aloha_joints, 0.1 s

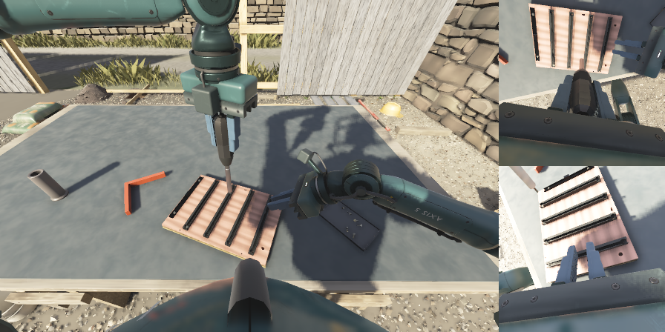R joints 46 53 -61 124 -106 50 -3, 403 -65 104, 23 71 -67, 90 -41 -13, 16. L joints 122 23 -99 98 119 -89 46, 407 48 296, 0 0 -100, -46 -89 0, 30. Torso joints 332. Base. Head 0 43. Camera 112 0 505, 73 0 -68, 0 -100 0
[2.121, 0.395, -1.735, 1.716, 2.080, -1.556, 0.801, 0.27, 0.808, 0.930, -1.063, 2.160, -1.842, 0.871, -0.051, 0.15, 0.332, 0.000, 0.000, 0.000, 0.002, 0.749]

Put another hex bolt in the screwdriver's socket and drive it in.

[2.159, 0.448, -1.737, 1.725, 2.108, -1.589, 0.764, 0.00, 0.825, 1.003, -1.047, 2.212, -1.923, 1.015, 0.263, 0.15, 0.330, 0.000, 0.000, 0.000, 0.000, 0.749]
